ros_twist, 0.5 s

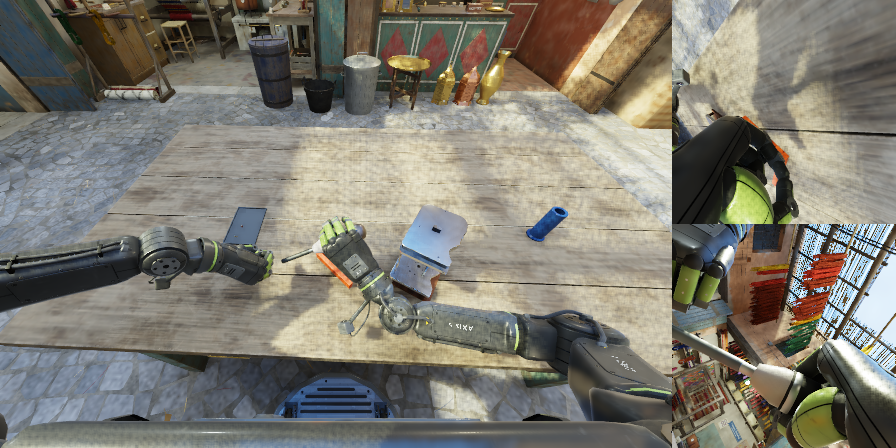R 434 19 159, 93 32 -20, -2 57 82, 0, tips 15 40 123, 21 48 124, 4 47 121, -12 47 122, -28 48 108. L 416 174 83, 81 -26 -52, 54 68 50, 0, tips 18 -40 106, 19 -52 108, 7 -45 63, -10 -43 56, -22 -42 51. Base. Head 0 50. Camera 99 1 578, 64 0 -77, 0 -100 0

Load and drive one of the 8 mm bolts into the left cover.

right_twist: {linear: {x: 0.000, y: 0.000, z: 0.000}, angular: {x: 0.00, y: 0.00, z: 0.00}}
right_gripper: {position: 0.000}
right_thumb: {thumb_x: 0.000, thumb_y: 0.000, thumb_z: 0.000}
right_index: {index_x: 0.000, index_y: 0.000, index_z: 0.000}
right_middle: {middle_x: 0.000, middle_y: 0.000, middle_z: 0.000}
right_ring: {ring_x: 0.000, ring_y: 0.000, ring_z: 0.000}
right_little: {little_x: 0.000, little_y: 0.000, little_z: 0.000}
left_twist: {linear: {x: -0.044, y: -0.018, z: 0.010}, angular: {x: 0.10, y: -0.22, z: -0.28}}
left_gripper: {position: 0.000}
left_thumb: {thumb_x: 0.000, thumb_y: 0.000, thumb_z: 0.000}
left_index: {index_x: 0.000, index_y: 0.000, index_z: 0.000}
left_middle: {middle_x: 0.000, middle_y: 0.000, middle_z: 0.000}
left_ring: {ring_x: 0.000, ring_y: 0.000, ring_z: 0.000}
left_little: {little_x: 0.000, little_y: 0.000, little_z: 0.000}
cmd_vel: {linear: {x: 0.000, y: 0.000}, angular: {z: 0.000}}
head: {pan: 0.00, tilt: 0.00}
